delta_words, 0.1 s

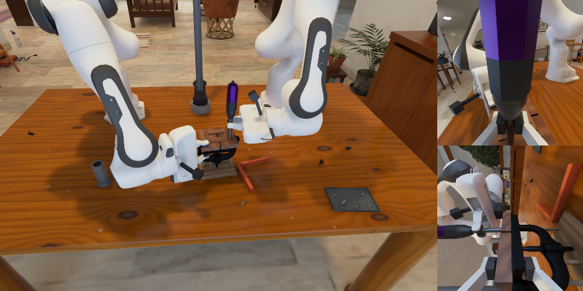R -38 536 641, 89 0 46, 0 100 0, 33. L 46 464 691, -100 1 -1, -1 10 100, 10. Camera 669, 1 63 78, 100 -1 0

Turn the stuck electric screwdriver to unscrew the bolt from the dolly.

R away 1 tipaway 0 close 33 L left 1 down 1 away 1 ccw 10 close 10
